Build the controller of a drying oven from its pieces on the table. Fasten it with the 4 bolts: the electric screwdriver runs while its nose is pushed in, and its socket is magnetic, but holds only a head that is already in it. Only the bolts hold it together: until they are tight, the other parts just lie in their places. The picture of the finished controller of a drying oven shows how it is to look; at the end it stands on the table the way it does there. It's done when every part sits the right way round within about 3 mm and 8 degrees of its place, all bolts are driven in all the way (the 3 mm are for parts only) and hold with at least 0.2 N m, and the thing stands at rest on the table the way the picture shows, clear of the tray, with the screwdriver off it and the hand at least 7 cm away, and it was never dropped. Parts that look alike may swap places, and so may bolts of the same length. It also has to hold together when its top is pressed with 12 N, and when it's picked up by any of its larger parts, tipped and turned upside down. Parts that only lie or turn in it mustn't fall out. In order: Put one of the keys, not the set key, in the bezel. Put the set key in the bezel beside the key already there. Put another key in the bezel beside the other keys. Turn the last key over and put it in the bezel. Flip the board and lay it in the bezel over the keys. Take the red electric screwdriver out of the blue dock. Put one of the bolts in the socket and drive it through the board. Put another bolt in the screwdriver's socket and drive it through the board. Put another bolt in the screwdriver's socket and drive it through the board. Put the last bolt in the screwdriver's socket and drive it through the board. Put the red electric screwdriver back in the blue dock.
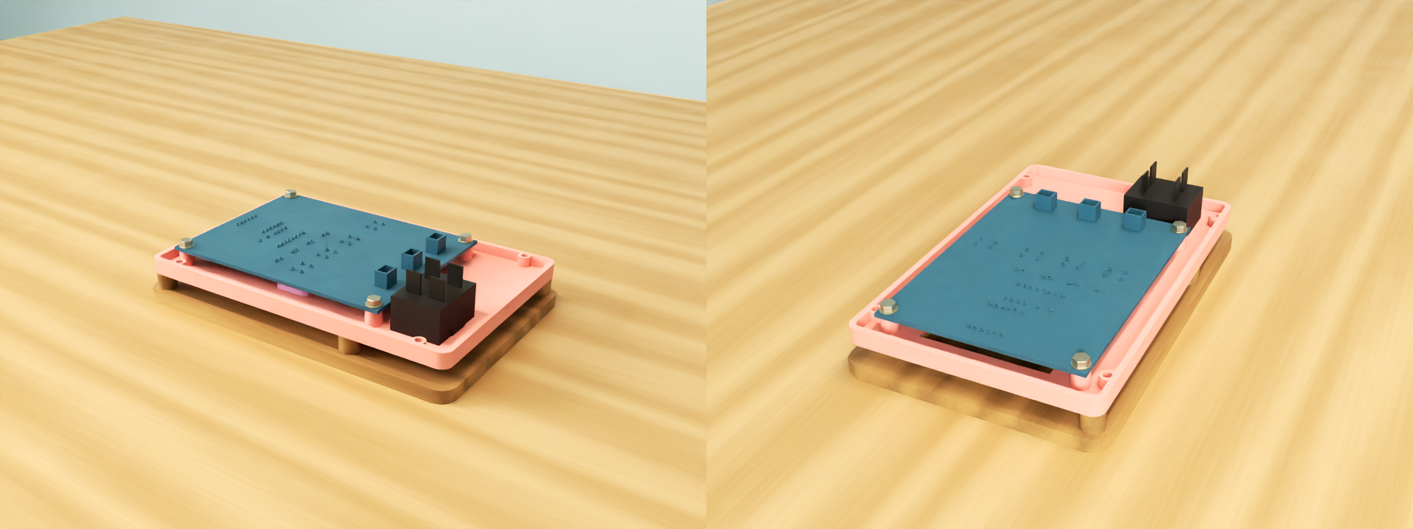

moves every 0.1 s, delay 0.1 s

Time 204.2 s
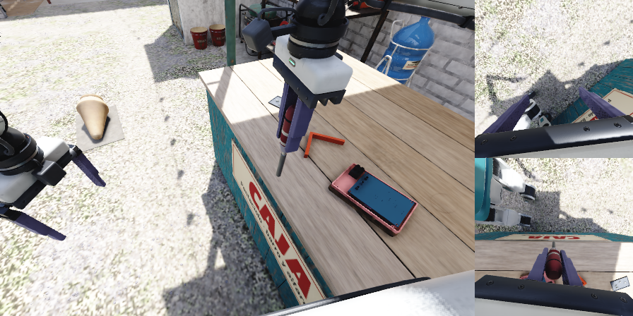C550 R528571317501600499475501597030e601515295 L409610302500600500521500598128e374519244

R509500498500502500500 L508500508500502500500 B500500546
R509500498500503500500 L508500508500502500500e507495511 B500500541
R510499498500503500500e509499493 L508500508500503500500 B500500535
R510499498500502500500 L509499508500503500500 B500500528
R511499497500503500500 L510500508500503500500 B500500521
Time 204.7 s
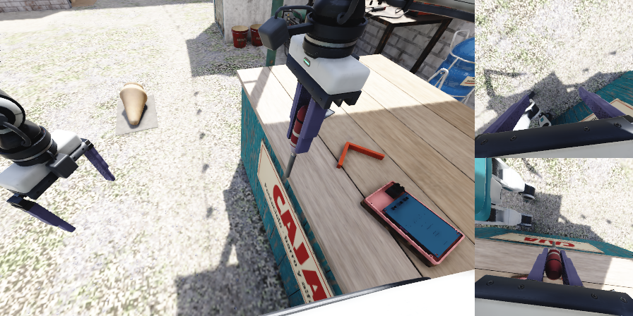C550 R533570315501600499479501598030e604514294 L413610306500600500526500597128e377517247

R511500496500503500500 L511500509500503500500 B500500514
R511499497500503500500 L511500510500503500500 B500500508
R511499497500503500500 L510500509500503500500 B502500502
R510499497500503500500 L509500508 B508500500
R507499499 L507500506500502500500 B518500500
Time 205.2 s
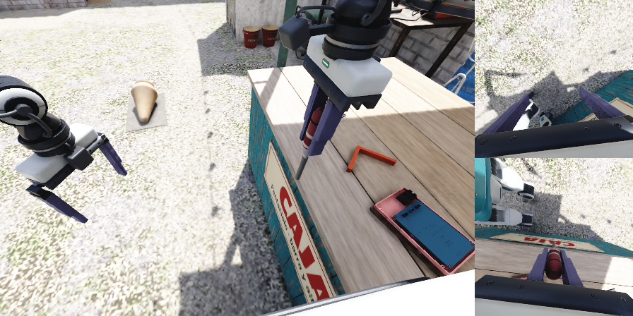C550 R538570314501600500485501599030e608515291 L419609311500600500531500595128e380517252

R503500501 L503501504 B527500500
B536500500
R500500500 L500500501 B544500500
B551500500
B556500499
